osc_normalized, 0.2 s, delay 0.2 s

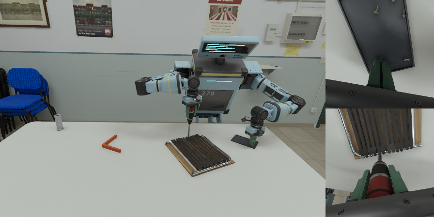R 360 -210 181, 0 0 -100, 43 -90 0, 37. L 419 178 15, 0 0 -100, -37 93 0, 2. Base. Camera 1411 -408 654, -92 2 -38, 1 100 2

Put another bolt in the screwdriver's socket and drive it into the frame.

[0.000, 0.000, 0.000, 0.000, 0.000, 0.000, 0.51, 0.002, -0.003, 0.000, 0.000, 0.000, 0.000, 1.00, 0.000, 0.000, 0.000]
